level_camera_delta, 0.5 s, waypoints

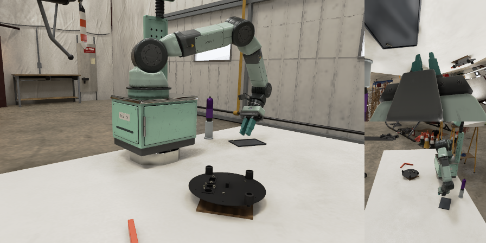R 286 261 1144, -39 81 -43, 60 -13 -79, 21. Camera 1091, 0 19 98, 100 -2 0

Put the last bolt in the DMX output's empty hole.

R469520571503472517500
